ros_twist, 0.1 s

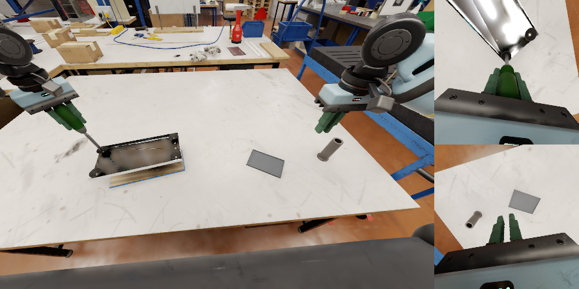R 473 -331 261, 0 0 -100, 0 100 0, 12. L 577 416 242, 0 -1 -100, -72 69 -1, 30. Base. Camera 193 -6 543, 65 -5 -76, -8 -100 0

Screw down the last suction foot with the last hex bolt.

right_twist: {linear: {x: 0.000, y: 0.000, z: 0.000}, angular: {x: 0.00, y: 0.00, z: 0.00}}
right_gripper: {position: 0.012}
left_twist: {linear: {x: 0.000, y: 0.001, z: 0.005}, angular: {x: 0.00, y: 0.00, z: 0.00}}
left_gripper: {position: 0.001}
cmd_vel: {linear: {x: 0.000, y: 0.000}, angular: {z: 0.00}}
